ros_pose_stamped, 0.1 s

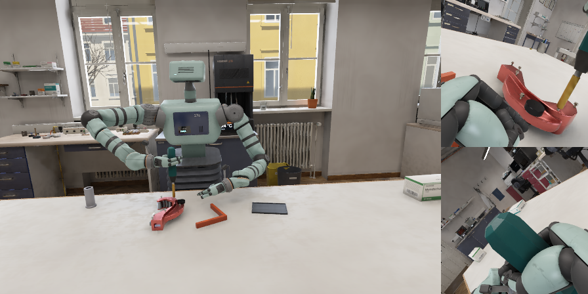R 407 -37 222, -50 87 0, 86 50 -11, 0, tips 12 37 102, 18 39 104, 6 39 103. L 424 36 54, -32 -86 -39, -93 37 -5, 0, tips 17 -37 68, 15 -40 104, 5 -37 62. Base. Camera 1517 77 515, -97 5 -22, 6 100 -3
right_pose: {position: {x: 0.4066, y: -0.0367, z: 0.2216}, orientation: {x: -0.386, y: -0.593, z: -0.320, w: 0.630}}
right_gripper: {position: 0.0000}
right_thumb: {thumb_x: 0.0124, thumb_y: 0.0367, thumb_z: 0.1018}
right_index: {index_x: 0.0176, index_y: 0.0390, index_z: 0.1038}
right_middle: {middle_x: 0.0057, middle_y: 0.0389, middle_z: 0.1027}
left_pose: {position: {x: 0.4238, y: 0.0362, z: 0.0543}, orientation: {x: 0.458, y: -0.698, z: 0.325, w: 0.444}}
left_gripper: {position: 0.0000}
left_thumb: {thumb_x: 0.0174, thumb_y: -0.0375, thumb_z: 0.0678}
left_index: {index_x: 0.0145, index_y: -0.0398, index_z: 0.1042}
left_middle: {middle_x: 0.0051, middle_y: -0.0366, middle_z: 0.0625}
base: {forward: 0.0000, left: 0.0000, turn_left: 0.000}

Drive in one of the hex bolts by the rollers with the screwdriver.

right_pose: {position: {x: 0.4070, y: -0.0369, z: 0.2193}, orientation: {x: -0.386, y: -0.590, z: -0.321, w: 0.632}}
right_gripper: {position: 0.0001}
right_thumb: {thumb_x: 0.0202, thumb_y: 0.0567, thumb_z: 0.0918}
right_index: {index_x: 0.0147, index_y: 0.0115, index_z: 0.0839}
right_middle: {middle_x: 0.0043, middle_y: 0.0339, middle_z: 0.0993}
left_pose: {position: {x: 0.4241, y: 0.0362, z: 0.0542}, orientation: {x: 0.458, y: -0.698, z: 0.325, w: 0.444}}
left_thumb: {thumb_x: 0.0173, thumb_y: -0.0371, thumb_z: 0.0679}
left_index: {index_x: 0.0145, index_y: -0.0399, index_z: 0.1042}
left_middle: {middle_x: 0.0047, middle_y: -0.0366, middle_z: 0.0626}
base: {forward: 0.0000, left: -0.0002, turn_left: 0.000}
